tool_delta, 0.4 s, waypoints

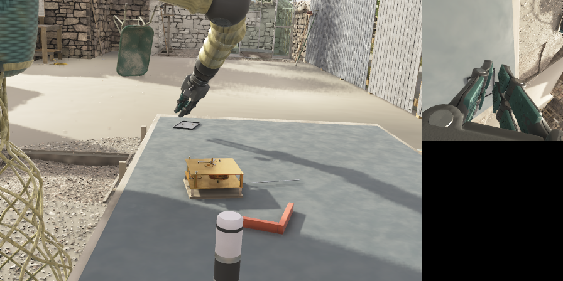R -87 337 1681, -37 80 47, -68 -58 45, 12. Camera 428, 1 26 97, 100 -5 0

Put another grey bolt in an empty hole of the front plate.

R463518537496492444500
